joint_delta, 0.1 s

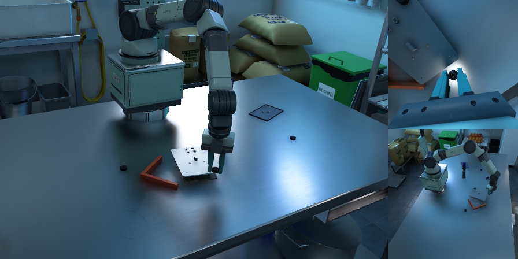R joints -15 67 -25 75 34 45 20, 587 -24 66, 1 0 -100, 64 76 0, 22. Camera 1450 -645 749, -75 47 -46, 50 86 6

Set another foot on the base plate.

R496494502514501492499494
